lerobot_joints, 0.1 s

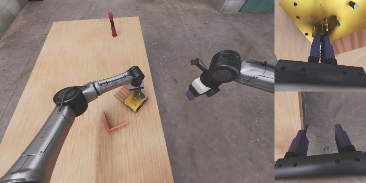R joints 104 55 -103 119 96 -84 -145, 451 -250 282, 0 0 -100, 46 -89 0, 60. L joints 67 12 -86 69 69 -81 72, 579 22 59, 0 0 -100, -23 97 0, 7. Torso joints 337. Base. Head 2 62. Camera 224 2 707, 47 2 -88, 3 -100 0
{"right_j1.pos": 103.5, "right_j2.pos": 55.2, "right_j3.pos": -103.3, "right_j4.pos": 118.9, "right_j5.pos": 95.8, "right_j6.pos": -84.4, "right_j7.pos": -144.8, "right_grip.pos": 64, "left_j1.pos": 67.3, "left_j2.pos": 11.6, "left_j3.pos": -86.4, "left_j4.pos": 69.1, "left_j5.pos": 69.3, "left_j6.pos": -81.2, "left_j7.pos": 71.9, "left_grip.pos": 7, "t1.pos": 336.6, "forward.pos": 0.0, "left.pos": 0.0, "turn_left.pos": 0.0, "pan.pos": 2.0, "tilt.pos": 62.1}

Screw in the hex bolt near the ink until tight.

{"right_j1.pos": 103.5, "right_j2.pos": 55.2, "right_j3.pos": -103.3, "right_j4.pos": 119.0, "right_j5.pos": 95.8, "right_j6.pos": -84.4, "right_j7.pos": -144.8, "right_grip.pos": 64, "left_j1.pos": 68.6, "left_j2.pos": 11.6, "left_j3.pos": -88.8, "left_j4.pos": 69.0, "left_j5.pos": 71.2, "left_j6.pos": -79.6, "left_j7.pos": 42.9, "left_grip.pos": 5, "t1.pos": 336.8, "forward.pos": 0.0, "left.pos": 0.0, "turn_left.pos": 0.0, "pan.pos": 1.8, "tilt.pos": 62.0}
